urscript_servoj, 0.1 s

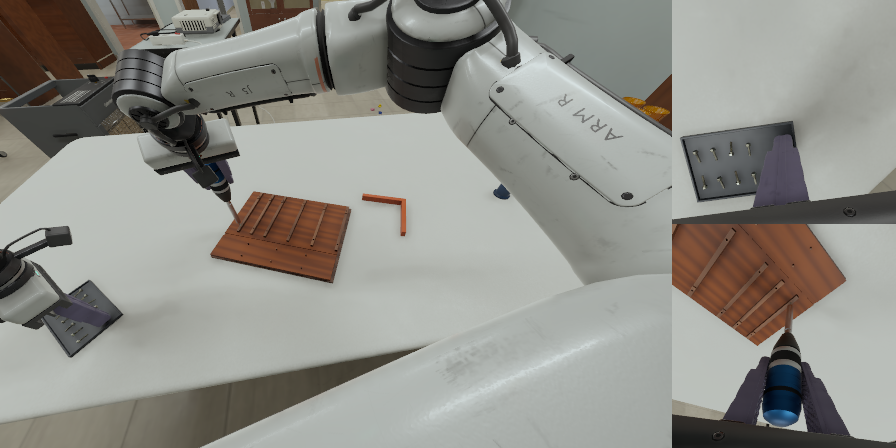R joints 108 -6 -109 67 -94 67 -110, 605 87 173, 51 5 -86, -10 99 0, 37. L joints 65 67 -71 100 80 -87 160, 443 378 22, 0 0 -100, -79 -61 0, 0. Torso joints 289. Base. Head -20 50. Camera 142 -27 494, 60 -22 -77, -34 -94 0
servoj([1.8883, -0.0976, -1.8998, 1.1720, -1.6446, 1.1615, -1.9115]) # right
rq_move(181) # right
servoj([1.1298, 1.1674, -1.2468, 1.7446, 1.3898, -1.5163, 2.7875]) # left
rq_move(255) # left
set_torso([0.289])
set_base([0.000, 0.000, 0.0000])
set_head([-0.3480, 0.8742])

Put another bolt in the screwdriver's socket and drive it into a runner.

servoj([1.8848, -0.1047, -1.8963, 1.1561, -1.6403, 1.1648, -1.9224]) # right
rq_move(200) # right
servoj([1.1330, 1.1575, -1.2450, 1.7121, 1.3898, -1.5172, 2.7650]) # left
rq_move(254) # left
set_base([0.000, 0.000, 0.0001])
